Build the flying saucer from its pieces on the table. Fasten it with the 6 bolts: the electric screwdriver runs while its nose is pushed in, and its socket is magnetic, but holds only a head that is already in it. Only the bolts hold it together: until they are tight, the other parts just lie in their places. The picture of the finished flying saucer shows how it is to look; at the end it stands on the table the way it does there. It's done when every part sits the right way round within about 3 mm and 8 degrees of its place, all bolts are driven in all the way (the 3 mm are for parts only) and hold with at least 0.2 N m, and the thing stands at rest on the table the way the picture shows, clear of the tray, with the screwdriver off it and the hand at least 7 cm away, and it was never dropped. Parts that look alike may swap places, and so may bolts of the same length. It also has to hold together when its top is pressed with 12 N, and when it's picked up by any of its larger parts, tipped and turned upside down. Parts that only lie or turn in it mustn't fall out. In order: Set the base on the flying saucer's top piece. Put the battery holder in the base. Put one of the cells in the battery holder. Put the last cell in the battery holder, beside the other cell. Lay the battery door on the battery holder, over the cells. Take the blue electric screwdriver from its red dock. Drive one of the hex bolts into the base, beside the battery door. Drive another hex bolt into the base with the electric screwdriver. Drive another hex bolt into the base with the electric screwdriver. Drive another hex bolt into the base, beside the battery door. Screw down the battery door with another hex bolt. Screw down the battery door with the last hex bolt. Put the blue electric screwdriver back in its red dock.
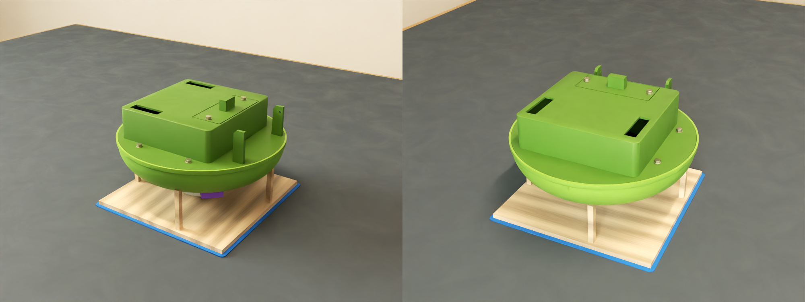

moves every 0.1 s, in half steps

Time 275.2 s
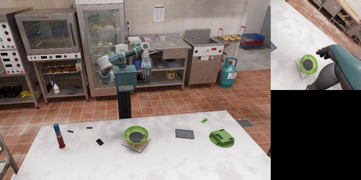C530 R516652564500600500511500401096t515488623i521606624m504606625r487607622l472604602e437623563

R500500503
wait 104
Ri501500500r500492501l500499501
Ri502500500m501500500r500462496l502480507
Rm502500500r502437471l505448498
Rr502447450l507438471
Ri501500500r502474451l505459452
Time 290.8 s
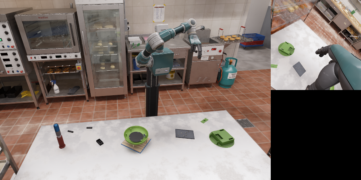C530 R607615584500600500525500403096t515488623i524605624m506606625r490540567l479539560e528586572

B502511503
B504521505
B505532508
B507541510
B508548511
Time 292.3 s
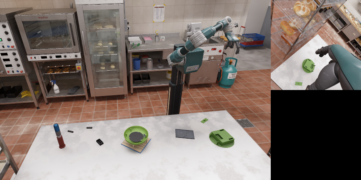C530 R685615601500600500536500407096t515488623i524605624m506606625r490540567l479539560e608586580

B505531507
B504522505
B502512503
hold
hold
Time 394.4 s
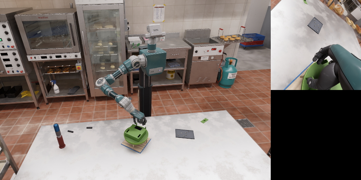C530 R498738531500600499599500483045t515516624i523577625m506577625r490541566l479539559e421683595

R486462501
R479454487
R459454463
R451464453
R460474461
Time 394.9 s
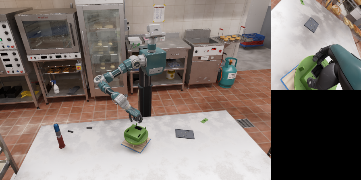C530 R489728525500600499599499483045t515517624i523577625m506577625r490541566l479539559e419676593

R475484476
hold
hold
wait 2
R501498502
Rt500498501i500503501m500498499
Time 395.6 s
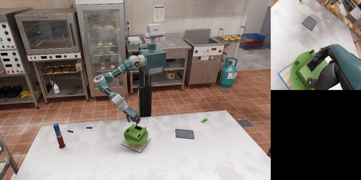C530 R486726522500600499599500483045t515517624i523577625m506577625r490541566l479539559e419676592

Rt500490502i498511502m499484490
Rt500484501i496521500m499474475
Rt500478499i494520499m500472459
Rt500482498i494517497m500483464
Rt500488498i496506498m501494476
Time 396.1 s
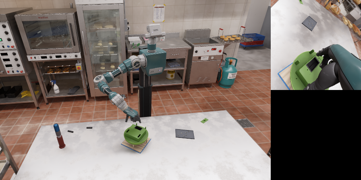C530 R486726522500600499599500483067t515492624i517603625m506544581r490541566l479539559e419675592

Rt500494498i498504498m501498493
Ri499503499m500500495
hold
hold
hold
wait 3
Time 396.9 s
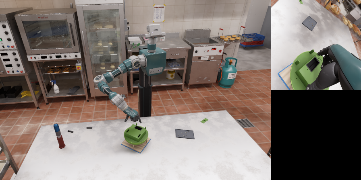C530 R486726522500600499599500483072t515487623i515606624m506544574r490541566l479539559e419675592

hold
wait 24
B500500496
B500500483
B500499465
B499499448
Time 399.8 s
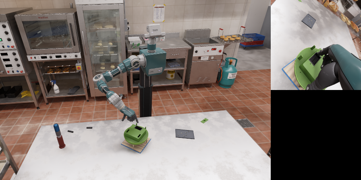C530 R480726523500600500598500479072t515487623i515606624m506544574r490541566l479539559e416675597

B499499440
B499499440
B499499450
B499499465
B500500485
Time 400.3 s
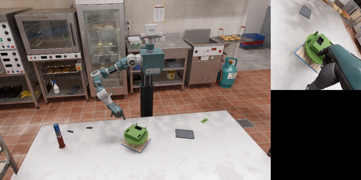C530 R456726535500600499592499461072t515487623i515606624m506544574r490541566l479539559e407676619

hold
R503500500
hold
hold
hold
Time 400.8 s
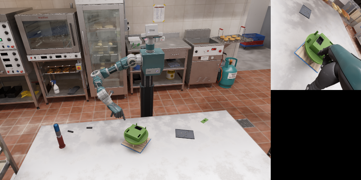C530 R455726535500600499592500460072t515487623i515606624m506544574r490541566l479539559e407676619

hold
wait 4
R500498503
R488500505500508500500
R474500509500518500500t500506502i500498501
R452500514500528500500t500511502i500493502
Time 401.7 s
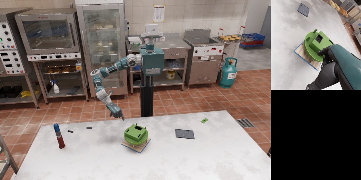C530 R452727535500600499589500455071t515488623i515605624m506544574r490541566l479539559e406673621

R434500518500536500500t500515501i500489501
R416502520500538500500i500488501
R407504522501538502500i500489495
R400508523501538502500i500488488
R398512522500538503500t500499497i500488483
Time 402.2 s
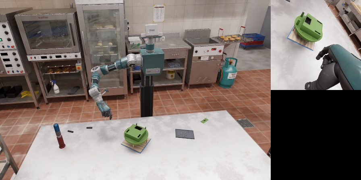C530 R433727539500600500572499431046t515505625i515588623m506544574r490541566l479539559e405674636

R397516523501538502500t500504494i501490487
R398520522501536502500t501510486i501490494
R398524522501536502500t501511484i501491499
R401526522500536503500t501510488i501495500e508512522
R404530522498536501500t501510494i501497499
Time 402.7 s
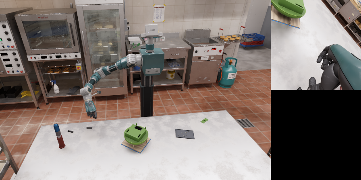C530 R406732545500600500545500411027t516515610i517570608m506544574r490541566l479539559e408679646

R407538520500536500500
R413548517501536502500t499500500i500496499
R419556515501536502500t499499500i500495499m501500497r500500497l500500497
R433566514500534503500t500501499i501495498
R446572510500530503500t501504499m500500497r500500497l501500497e509522485
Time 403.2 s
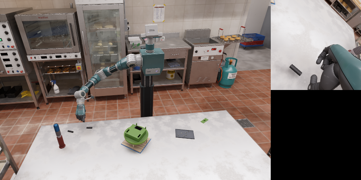C530 R381747550500600500511500401017t516522606i518565606m506544572r490541563l479539557e410684646

R465562508500524503500t501504499i500498500m500500497r500500497l501501498
R481544505498516501500t501502500i499505502m500500503r500500502l500500502
R493522504498508501500t500501501r500499503l500500504
Rt500500501
R503498500r500500502l500500502
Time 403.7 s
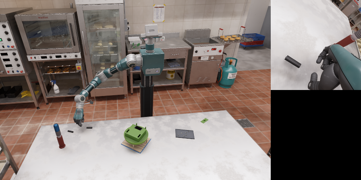C530 R375757551500600500498500400015t517526606i517568607m507544574r490540565l479539559e412688644

hold
hold
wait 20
R506500501
R518508500
R534518500
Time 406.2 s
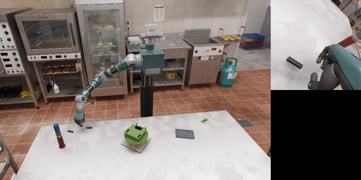C530 R377758550500600500499500400015t517526606i517569607m507544574r490540566l479539560e412688645

R551528499502502499500
R560534500
R552532501500502500500
R537528501
R518526500
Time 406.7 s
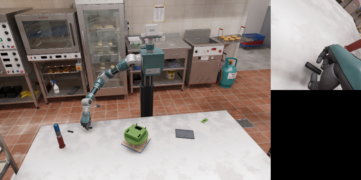C530 R389766550500600500497500400015t517526606i517569607m507544574r490540566l479539560e415692647

R507522499
R503514500
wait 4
R501500502
hold
R503502503
Rt500502500i500498501
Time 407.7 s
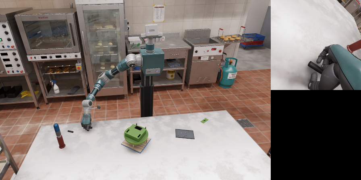C530 R389769550500600500497500400015t517526606i517569607m507544574r490540566l479539560e416694646

Rt500505500i500496501
R501504502t501507500i501494501
Rt500509500i501490500
R503502503t500500499i500499499l500500499
Rt500501498i500498498m500500497r500500497l500500497
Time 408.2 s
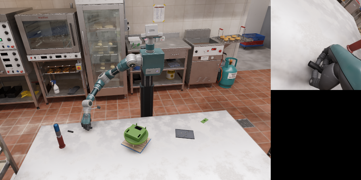C530 R389769550500600500497500400004t517533606i518561607m507544574r490540566l479539560e416694646

Rt501501498i501498498
Rm500500497r500500497l501500497
Rt500502500i500497500m500500497r500500497l501500498
Rt500503500m500500497r500500497l500500498
Ri500497500m500500497r500500497l500500498
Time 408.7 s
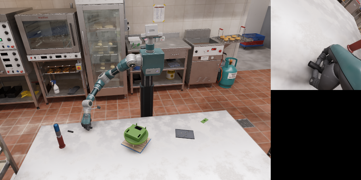C530 R389769550500600500497500400003t518534605i518560606m507544568r490540561l479539555e416694646

Rt500504499m500500497r500500497l500500498
Ri500497500m500500497l500501498
Rm500500497r500501498l500501498e510512497
Ri500496499m500500497l500501498
Rm500501498r499501498
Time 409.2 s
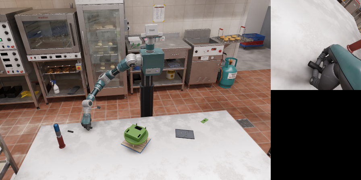C530 R389769550500600500497500400002t518534606i518559607m507544564r491541558l479541552e417695646

Ri501496499r499501499l500501499
Rt501504498m500501499
Rr500502499
hold
R504494502
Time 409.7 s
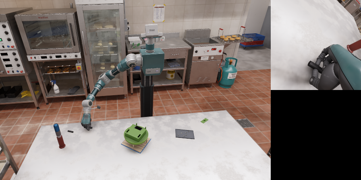C530 R389769550500600500497500400002t518534606i519559607m507545563r490543556l478541551e417695646

R503476503
R507450499500502500500
R521426491499506498500
R541418484499510498500
R562422480497512497500t500504499
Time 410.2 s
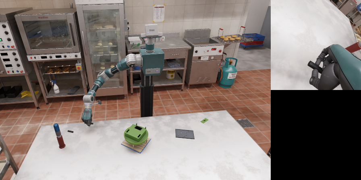C530 R393756549501600499493500400002t518534606i519559607m507545563r490543556l478541551e415690650

R579432476496512495500
R591446472496514495500
R597458467496514495500
R601464466496514495500
R601470466496512495500i500496498
